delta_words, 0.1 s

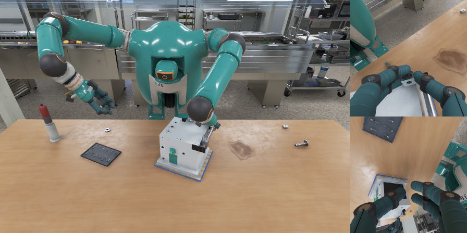R -254 376 646, 48 82 30, -16 -26 95, 8, tips 0 -13 145, 12 12 147, -12 12 146. L 132 425 642, 27 64 72, 78 30 -55, 9, tips 0 16 145, 12 -5 146, -12 -16 147. Base. Camera 607, 0 54 84, 100 0 0

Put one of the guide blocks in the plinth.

R right 0 open 1t500500500i500500500m500500500 L left 1 down 3 away 1 tipaway 1 close 9t500497499i500500500m500506498
